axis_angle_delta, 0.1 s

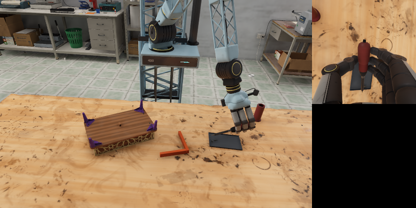R 583 411 87, 23 36 -90, 97 2 25, 28, tips 0 -28 176, 30 23 178, 0 24 178, -30 21 177. Camera 1359 60 702, -83 -6 -56, -8 100 2

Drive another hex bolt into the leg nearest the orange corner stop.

position: -0.1 0.1 1.1; gripper: 1.3; thumb: 0.0 2.2 -0.8; index: 0.0 -1.1 -0.3; middle: 0.0 -1.3 -0.5; ring: 0.0 -1.0 -0.3
